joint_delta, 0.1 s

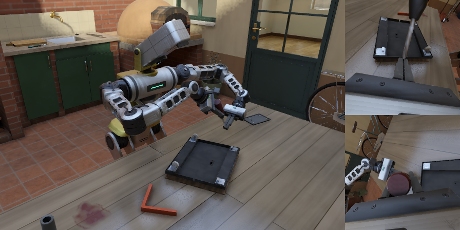R joints 88 19 -76 110 -107 56 -117, 403 133 230, 26 74 -63, 62 -62 -48, 35. L joints 47 83 -61 112 -41 52 -79, 385 222 106, 15 -85 -51, -99 -17 0, 2. Torso joints 307. Base. Camera 1088 -810 748, -66 62 -43, 68 73 1

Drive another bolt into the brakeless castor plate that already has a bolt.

R498500500501499497501490 L520498500516444506559498 B500500500
